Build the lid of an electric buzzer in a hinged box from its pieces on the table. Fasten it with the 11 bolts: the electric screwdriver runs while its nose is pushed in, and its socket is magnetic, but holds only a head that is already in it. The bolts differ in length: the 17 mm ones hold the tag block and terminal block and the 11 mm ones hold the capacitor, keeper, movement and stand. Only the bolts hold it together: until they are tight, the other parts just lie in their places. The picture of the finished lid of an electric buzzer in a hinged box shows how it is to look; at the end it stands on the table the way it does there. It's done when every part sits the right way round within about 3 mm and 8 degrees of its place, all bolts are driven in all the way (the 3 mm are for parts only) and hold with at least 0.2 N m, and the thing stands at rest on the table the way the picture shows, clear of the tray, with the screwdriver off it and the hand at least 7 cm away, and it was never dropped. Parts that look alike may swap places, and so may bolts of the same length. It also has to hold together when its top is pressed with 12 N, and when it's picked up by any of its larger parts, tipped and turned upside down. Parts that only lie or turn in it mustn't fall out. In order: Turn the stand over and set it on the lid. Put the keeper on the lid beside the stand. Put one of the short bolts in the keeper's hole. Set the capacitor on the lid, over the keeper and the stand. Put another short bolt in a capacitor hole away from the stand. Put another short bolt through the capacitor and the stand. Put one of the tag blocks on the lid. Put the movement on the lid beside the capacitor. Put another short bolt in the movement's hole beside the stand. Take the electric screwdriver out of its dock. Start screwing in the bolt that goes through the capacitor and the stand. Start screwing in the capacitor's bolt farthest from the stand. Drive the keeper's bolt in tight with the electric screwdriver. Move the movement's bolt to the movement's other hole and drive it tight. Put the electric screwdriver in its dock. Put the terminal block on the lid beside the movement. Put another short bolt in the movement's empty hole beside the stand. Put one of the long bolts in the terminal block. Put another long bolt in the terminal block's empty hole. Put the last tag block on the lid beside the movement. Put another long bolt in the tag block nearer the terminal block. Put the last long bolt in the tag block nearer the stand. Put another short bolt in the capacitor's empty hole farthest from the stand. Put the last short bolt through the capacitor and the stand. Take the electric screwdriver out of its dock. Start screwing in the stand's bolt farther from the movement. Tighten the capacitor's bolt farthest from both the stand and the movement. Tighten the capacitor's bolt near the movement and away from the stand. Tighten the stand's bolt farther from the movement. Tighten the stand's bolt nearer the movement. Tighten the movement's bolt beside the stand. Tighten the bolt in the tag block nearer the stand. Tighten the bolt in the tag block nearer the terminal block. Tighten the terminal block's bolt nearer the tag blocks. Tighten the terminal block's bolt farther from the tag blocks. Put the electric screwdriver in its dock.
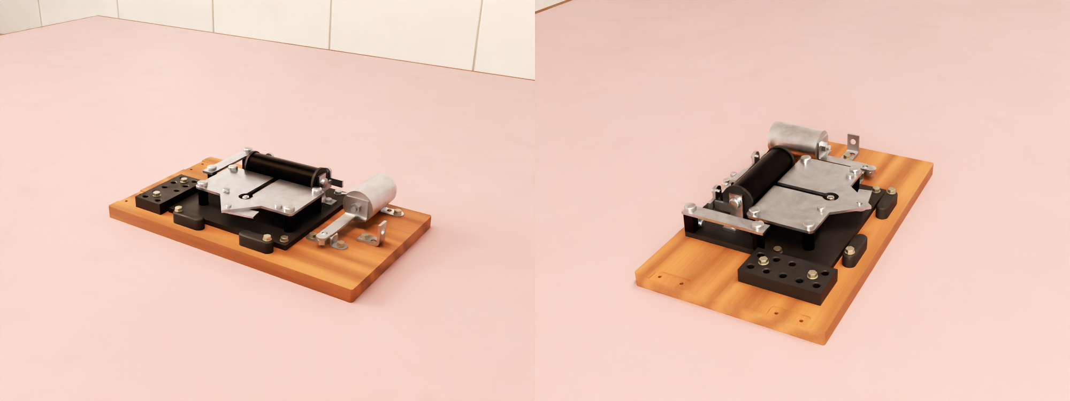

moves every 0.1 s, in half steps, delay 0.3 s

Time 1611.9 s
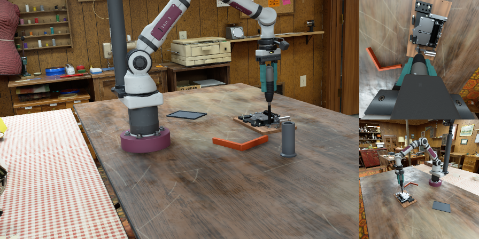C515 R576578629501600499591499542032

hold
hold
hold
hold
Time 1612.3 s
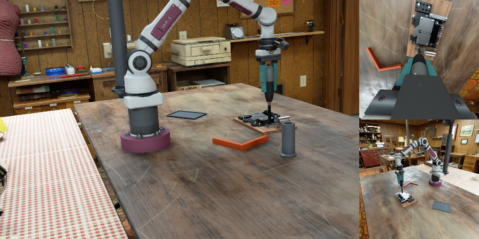C515 R576578629501600499591499542032

hold
hold
hold
hold
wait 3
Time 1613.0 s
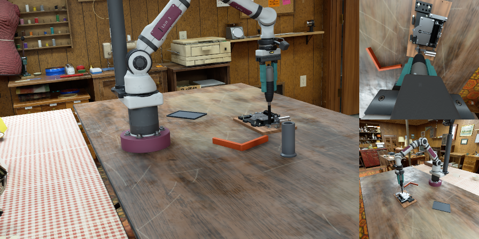C515 R576578629501600499591499542032

hold
hold
hold
hold
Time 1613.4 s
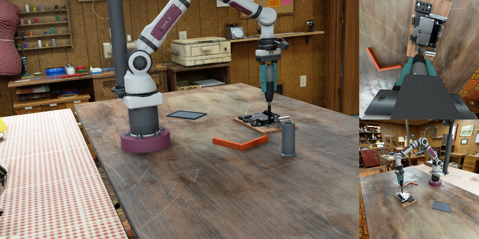C515 R575578629501600499591499542032

hold
hold
hold
R498502501
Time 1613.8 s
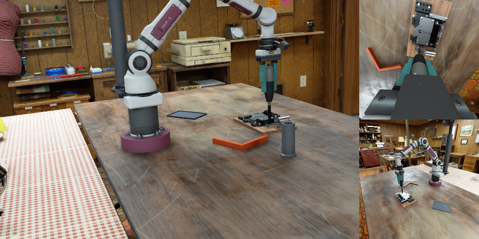C515 R576578629501600499591499542032

hold
hold
R500502503
hold
hold
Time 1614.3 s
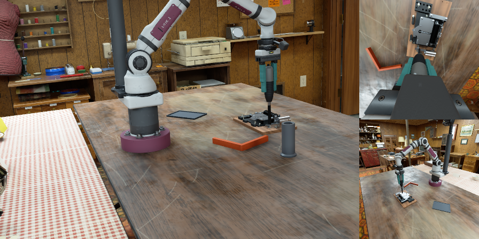C515 R575578629502600499591499541032

hold
hold
hold
hold
